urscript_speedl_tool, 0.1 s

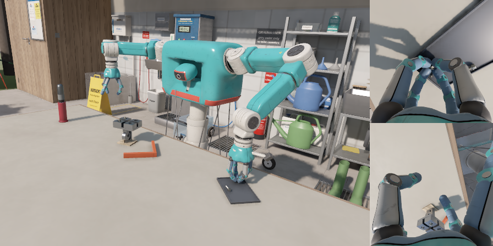R -361 291 1345, 1 100 0, 96 -1 -29, 46, tips 0 -30 123, 96 0 109, 0 30 123, -96 0 109. L 211 451 797, 0 100 0, 26 0 -97, 6, tips 0 10 122, 9 0 122, 0 -10 122, -11 0 122. Base. Camera 470, 2 31 95, 100 -6 0

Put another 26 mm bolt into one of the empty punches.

speedl(in_tool([0.000, 0.000, 0.000, 0.00, 0.00, 0.00]), a=5) # right
rq_move(163) # right
set_thumb([0.000, 0.000, 0.000]) # right
set_index([0.000, 0.000, 0.000]) # right
set_middle([0.000, 0.000, 0.000]) # right
set_ring([0.000, 0.000, 0.000]) # right
speedl(in_tool([-0.092, -0.126, -0.084, 0.15, -0.28, 0.87]), a=5) # left
rq_move(255) # left
set_thumb([0.000, 0.000, 0.000]) # left
set_index([0.000, 0.000, 0.000]) # left
set_middle([0.000, 0.000, 0.000]) # left
set_ring([0.000, 0.000, 0.000]) # left
set_base([0.000, 0.000, 0.00])
